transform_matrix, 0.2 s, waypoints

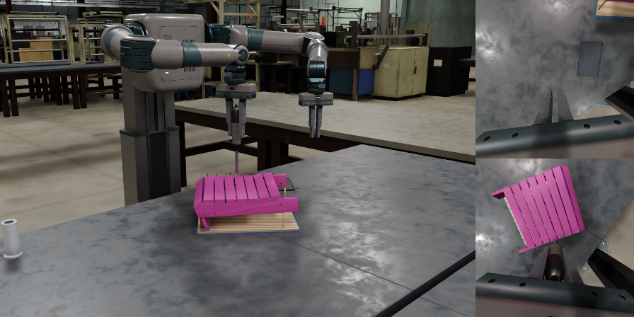R 521 -58 252, 0 0 -100, -92 -38 0, 30. L 505 379 180, 0 0 -100, -48 -88 0, 12. Base. Camera 1766 -1172 582, -72 65 -24, 67 74 -1
right matrix: 0.381 -0.924 0.002 0.521 -0.924 -0.381 0.000 -0.058 0.000 -0.002 -1.000 0.252; gripper: 0.030
left matrix: 0.879 -0.477 -0.001 0.505 -0.477 -0.879 -0.005 0.379 0.002 0.005 -1.000 0.180; gripper: 0.012
base: 0.000 0.000 0.000

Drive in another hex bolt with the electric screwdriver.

right matrix: 0.381 -0.925 0.003 0.521 -0.925 -0.381 0.005 -0.058 -0.004 -0.005 -1.000 0.250; gripper: 0.000
left matrix: 0.879 -0.477 -0.001 0.505 -0.477 -0.879 -0.004 0.379 0.001 0.004 -1.000 0.180
